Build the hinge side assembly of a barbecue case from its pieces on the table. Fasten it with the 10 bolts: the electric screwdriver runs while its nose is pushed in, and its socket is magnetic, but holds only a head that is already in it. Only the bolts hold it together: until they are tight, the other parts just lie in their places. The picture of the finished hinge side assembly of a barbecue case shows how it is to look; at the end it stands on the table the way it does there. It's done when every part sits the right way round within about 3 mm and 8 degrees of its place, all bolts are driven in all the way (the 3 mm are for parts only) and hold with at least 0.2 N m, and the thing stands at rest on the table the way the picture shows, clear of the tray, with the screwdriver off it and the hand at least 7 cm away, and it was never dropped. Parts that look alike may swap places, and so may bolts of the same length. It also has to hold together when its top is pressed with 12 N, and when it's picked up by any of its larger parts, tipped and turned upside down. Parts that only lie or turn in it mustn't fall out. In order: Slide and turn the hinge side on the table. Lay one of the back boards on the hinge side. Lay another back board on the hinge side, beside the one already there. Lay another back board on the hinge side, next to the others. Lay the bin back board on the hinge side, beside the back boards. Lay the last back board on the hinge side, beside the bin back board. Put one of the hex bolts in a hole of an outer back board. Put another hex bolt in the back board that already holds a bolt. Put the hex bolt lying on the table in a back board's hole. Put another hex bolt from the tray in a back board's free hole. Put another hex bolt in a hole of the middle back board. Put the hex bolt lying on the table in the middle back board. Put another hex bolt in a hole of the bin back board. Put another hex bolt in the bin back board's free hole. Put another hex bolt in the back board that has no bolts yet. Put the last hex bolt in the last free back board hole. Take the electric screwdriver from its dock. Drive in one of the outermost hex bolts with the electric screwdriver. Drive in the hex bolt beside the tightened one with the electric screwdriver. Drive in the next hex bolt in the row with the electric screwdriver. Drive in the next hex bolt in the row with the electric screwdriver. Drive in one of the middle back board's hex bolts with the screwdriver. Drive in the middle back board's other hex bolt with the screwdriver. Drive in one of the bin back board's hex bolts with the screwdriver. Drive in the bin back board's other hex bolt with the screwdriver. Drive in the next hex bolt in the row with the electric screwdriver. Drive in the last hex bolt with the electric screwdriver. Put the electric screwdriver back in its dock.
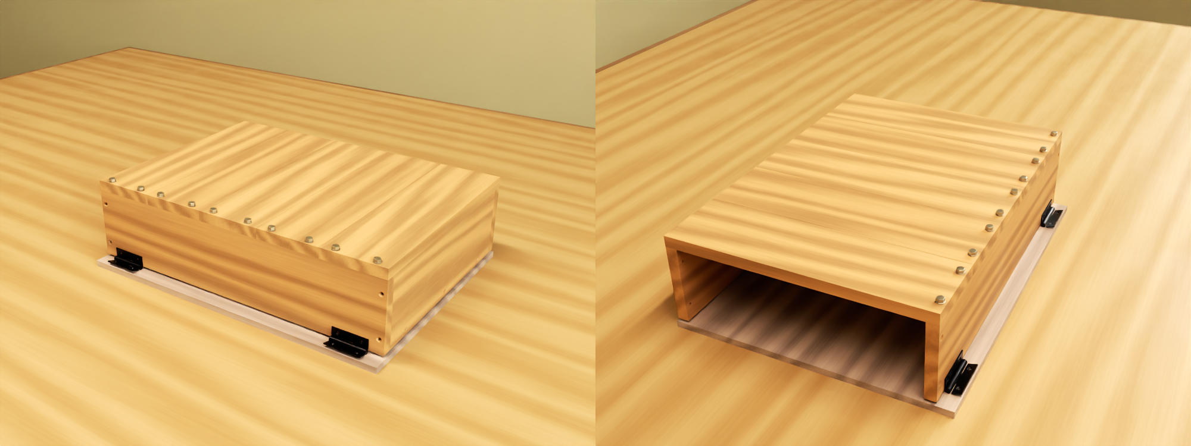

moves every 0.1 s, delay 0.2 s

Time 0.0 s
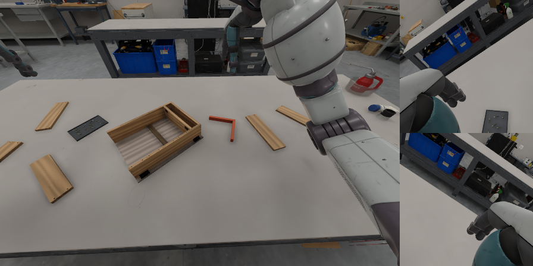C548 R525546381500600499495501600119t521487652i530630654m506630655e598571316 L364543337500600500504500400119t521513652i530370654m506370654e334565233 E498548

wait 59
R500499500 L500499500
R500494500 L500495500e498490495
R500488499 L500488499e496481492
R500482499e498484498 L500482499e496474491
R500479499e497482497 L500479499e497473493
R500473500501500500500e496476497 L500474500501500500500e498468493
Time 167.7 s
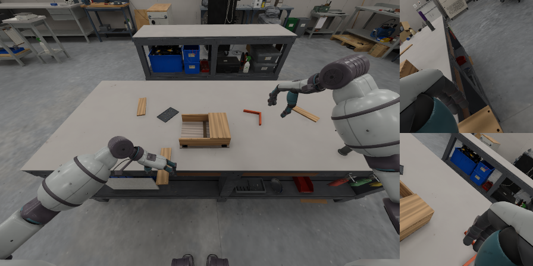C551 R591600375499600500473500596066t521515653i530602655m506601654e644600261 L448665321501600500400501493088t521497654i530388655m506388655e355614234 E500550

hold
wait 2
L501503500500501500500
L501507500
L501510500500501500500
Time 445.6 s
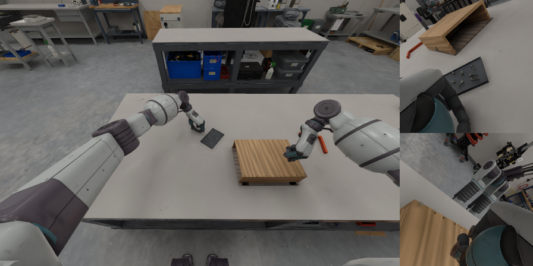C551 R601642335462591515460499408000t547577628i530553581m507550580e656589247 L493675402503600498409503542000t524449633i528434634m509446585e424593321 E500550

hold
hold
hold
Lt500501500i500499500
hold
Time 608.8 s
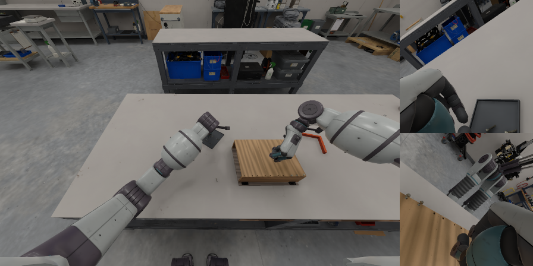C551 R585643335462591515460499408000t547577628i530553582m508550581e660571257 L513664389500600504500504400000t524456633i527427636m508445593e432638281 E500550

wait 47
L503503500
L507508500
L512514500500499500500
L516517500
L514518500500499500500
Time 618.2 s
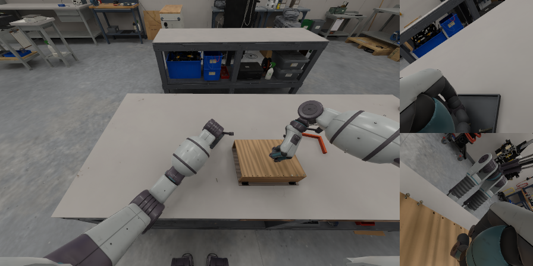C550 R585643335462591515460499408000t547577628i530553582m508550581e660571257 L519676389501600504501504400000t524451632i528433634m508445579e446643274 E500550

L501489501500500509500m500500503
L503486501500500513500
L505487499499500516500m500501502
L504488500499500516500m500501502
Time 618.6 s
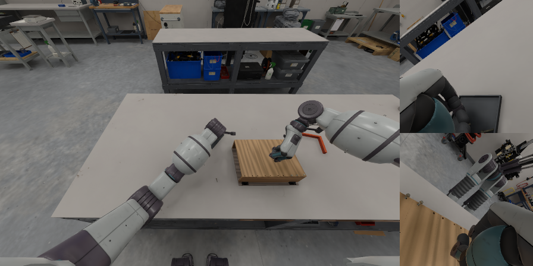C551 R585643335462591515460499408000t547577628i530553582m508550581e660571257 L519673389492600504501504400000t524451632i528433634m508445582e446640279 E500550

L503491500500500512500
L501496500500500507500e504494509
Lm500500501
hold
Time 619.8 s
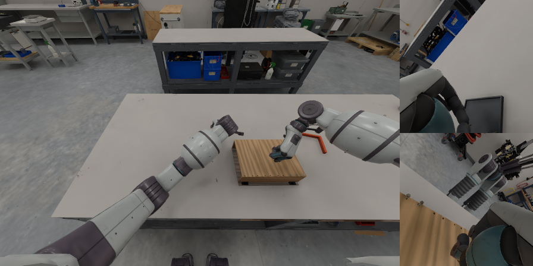C551 R585643335462591515460499408000t547577628i530553582m508550581e660571257 L520668389472596504501504400000t524451633i528433634m509446585e450636285 E500550

L500500498
L499498492501503501500
L498495482503506502500
L497492468506510503500
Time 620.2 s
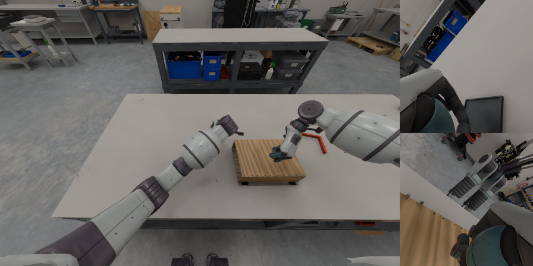C551 R585643335462591515460499408000t547577628i530553582m508550581e660571257 L520668389472596504500504400000t524450632i528433634m509446585e449637284 E500550

L497489457508513504500
L497489451508515505500e461511477
L500488451508516506500
L503488454509517506500
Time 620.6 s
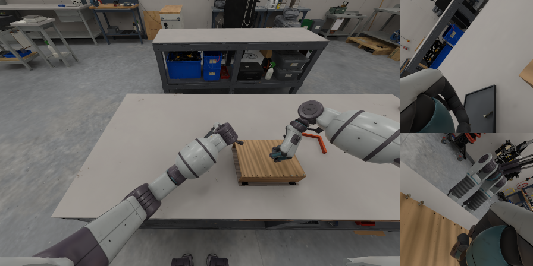C551 R585643335462591515460499408000t547577628i530553582m508550581e660571257 L519664376470594517485513402000t524450632i528433634m509446585e436642275 E500550

L506489456509517506500
L508489458509517506500e471501488
L510490459509517506500
L510491462509516506500
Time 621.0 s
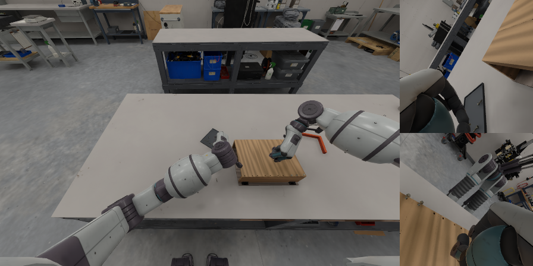C551 R585643335462591515460499408000t547577628i530553582m508550581e660571257 L520659358468588536461523411000t524450632i528433634m509446585e423643268 E500550

L511491464509516506500e478496495
L513492465509517506500
L515492467509517506500
L517493468508517506500
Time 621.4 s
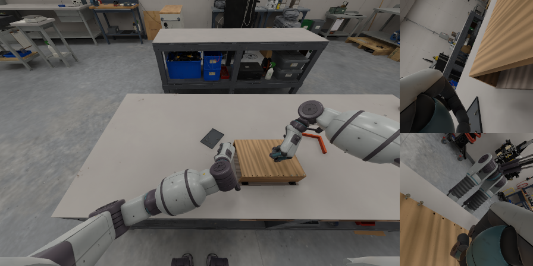C550 R585643335462591515460499408000t547577628i530553582m508550581e660571257 L525655343472579555439530426000t524450632i528433634m509446585e414642266 E500550

L518492470509517506500e487494504
L518492472509517505500
L519493474509517505500
L522494476509517505500
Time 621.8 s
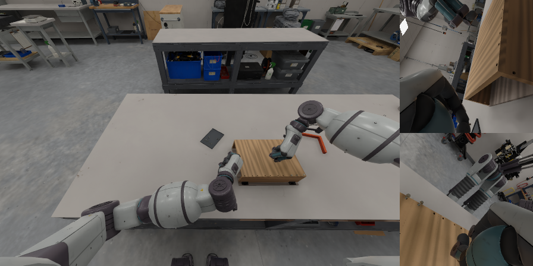C550 R585643335462591515460499408000t547577628i530553582m508550581e660571257 L532651331481569570421532447000t524450632i528433634m509446585e408640266 E500550

L524494478509517506500e498493514
L525494480509517506500
L526494481509517506500
L528494483509517505500e504490520
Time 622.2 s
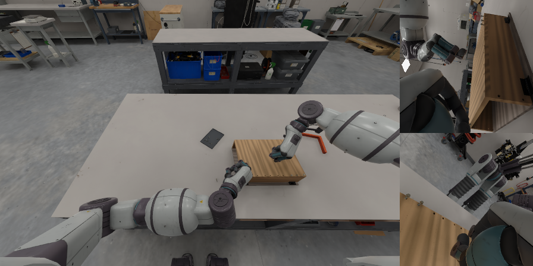C550 R585643335462591515460499408000t547577628i530553582m508550581e660571257 L542647321494557582409530472000t524450632i528433634m509446585e408638271 E500550

L529494484509517505500
L531495486509518505500
L533496487509518506500
L534495490509518506500e515485531
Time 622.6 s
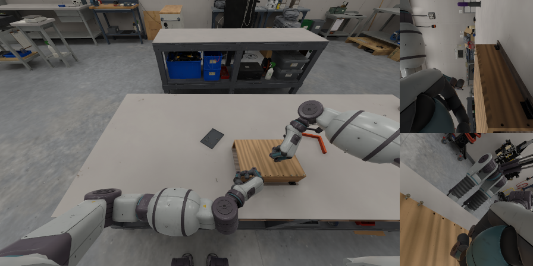C551 R585643335462591515460499408000t547577628i530553582m508550581e660571257 L554645314509546588403525498000t524450632i528433634m509446585e410634278 E500550

L535496492509517506500
L537496495509517505500e522479536
L540497496508518505500
L543497500509518506500
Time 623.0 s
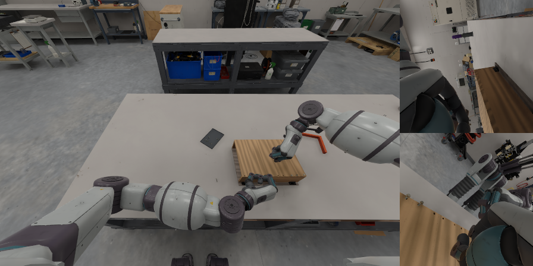C551 R585643335462591515460499408000t547577628i530553582m508550581e660571257 L569642310527536589404515523000t524450632i528433634m509446585e418628290 E500550

L544499502508517506500t501500500
L544500505508516505500e534470537
L541503508506514505500
L532509510504510504500
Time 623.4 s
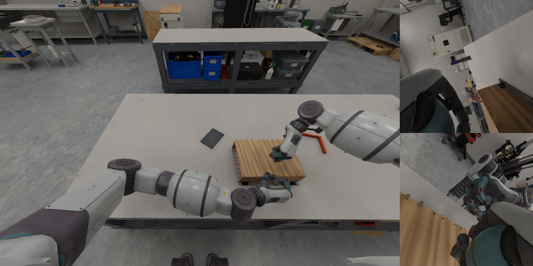C551 R585643335462591515460499408000t547577628i530553582m508550581e660571257 L586641309545527585411503546000t525450632i528433634m509446585e430618304 E500550

L521513511502506502500
L512515510
L506513508t499500500
L503510504
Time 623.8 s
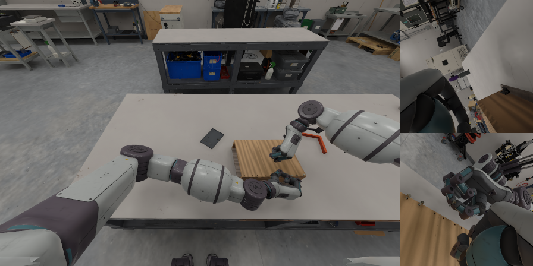C551 R585643335462591515460499408000t547577628i530553582m508550581e660571257 L598645313554524580418496557000t525450632i528434634m509446585e438614309 E500550

L501506502
hold
hold
hold
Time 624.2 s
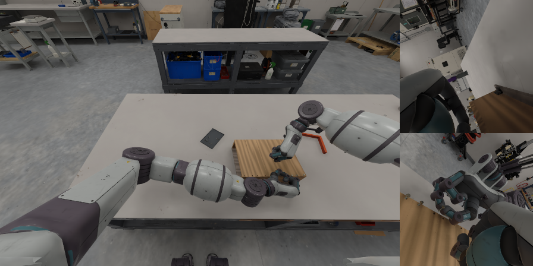C551 R585643335462591515460499408000t547577628i530553582m508550581e660571257 L600649314555524580418496557000t524451632i528434634m509446585e438616308 E500550

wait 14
L500501500
L501503501
L501506501
L501506501
hold
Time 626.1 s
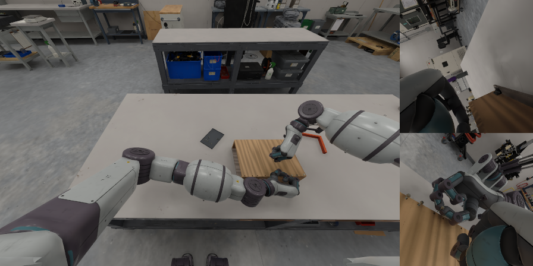C551 R585643335462591515460499408000t547577628i530553582m508550581e660571257 L600649315555524580418496557000t524451632i528434634m509446585e439616307 E500550

L500501501
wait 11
L500500499
hold
hold
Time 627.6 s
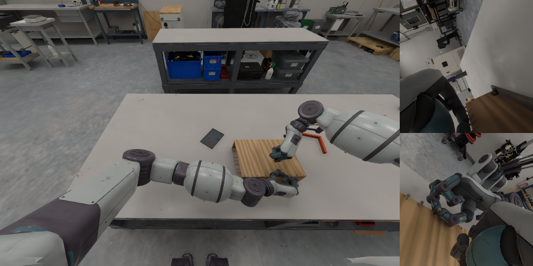C551 R585643335462591515460499408000t547577628i530553582m508550581e660571257 L600651315555524580418497557000t524451632i528434634m509446585e439617307 E500550

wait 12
L500501500
L500502500
hold
hold
hold
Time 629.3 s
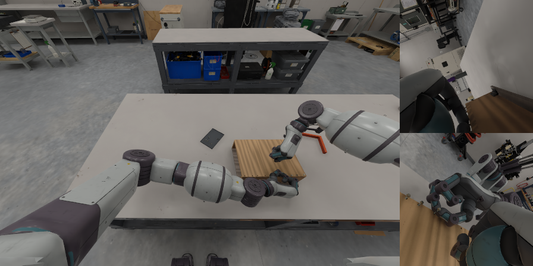C551 R585643335462591515460499408000t547577628i530553582m508550581e660571257 L600651315555525580418497557000t524451632i528434634m509446585e439617306 E500550

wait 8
Li500500501
Lt500501501i500498501m500500502
Lt500504501i499495501m500501504
Lt500506501i499493501m500500506
Lm500499506
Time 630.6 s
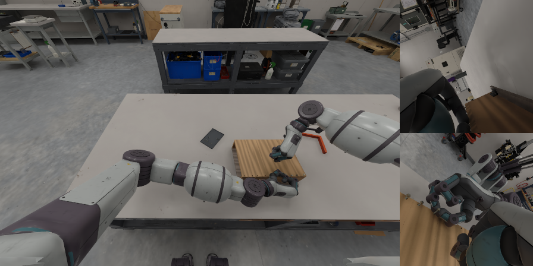C551 R585643335462591515460499408000t547577628i530553582m508550581e660571257 L600651315555524580418497557000t524451632i528433635m509446586e439617306 E500550

Ri500499498 Lt500504500m500499504
hold
Lt500501500
hold
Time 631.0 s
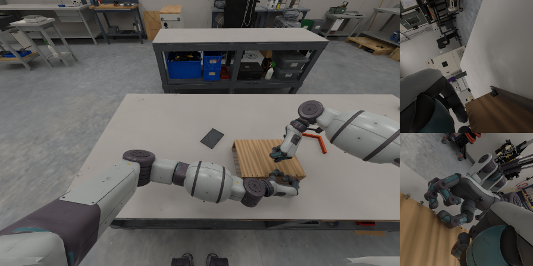C551 R585643335462591515460499408000t547579627i530552580m508550581e660571257 L600651315555524580418497557001t524457633i527426636m509446593e439617306 E500550

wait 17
L499499498
L498498497
L496494494
L494490493
L493484491e496490508
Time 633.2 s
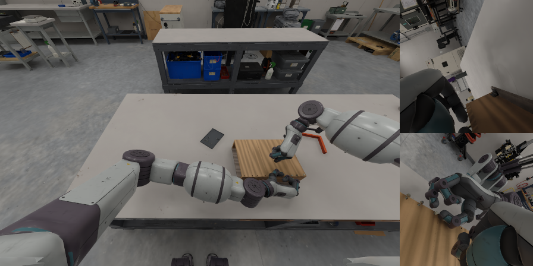C551 R585643335462591515460499408000t547579627i530552580m508550581e660571257 L599651314555524580418497557001t524457633i527426636m509446593e438617306 E500550

L493478492499499500500t500499500i500501500
L489476494497497499500
L484479497495494498500t500498500
L477485500492490496500t500499500
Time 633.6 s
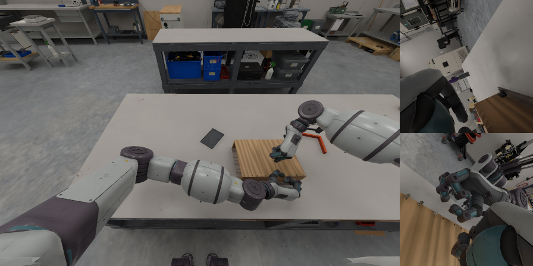C551 R585643335462591515460499408000t547579627i530552580m508550581e660571257 L597643311554525580418497557001t524457633i527427636m509446593e436613309 E500550

L473489502489487495500e480518481
L471493505488485494500
L472494508488485494500
L472498510488485495500e482519477
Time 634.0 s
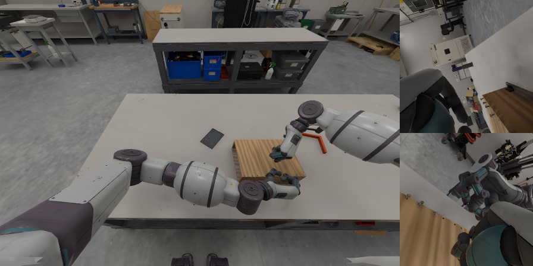C551 R585643335462591515460499408000t547579627i530552580m508550581e660571257 L587638311544533583411508544000t524456633i527427636m509446593e428619303 E500550

L473498512489485495500
L474499513489485494500
L474500514488485494500e486514478
L474501515488485494500
